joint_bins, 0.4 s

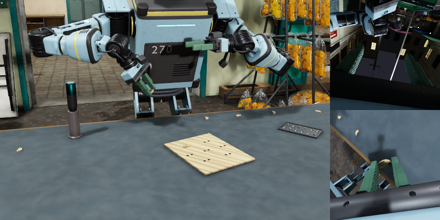R joints 95 66 -76 132 96 -60 18, 373 -161 160, -1 57 -82, 67 -61 -43, 26. L joints 73 41 -48 126 110 -35 -38, 401 -6 325, 0 -100 -4, 100 0 1, 78. Torso joints 411. Base. Camera 1618 -414 513, -92 23 -32, 24 97 0

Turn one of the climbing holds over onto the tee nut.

114 127 156 114 205 173 138 49 130 117 121 125 120 135 132 157 128 128 128 128
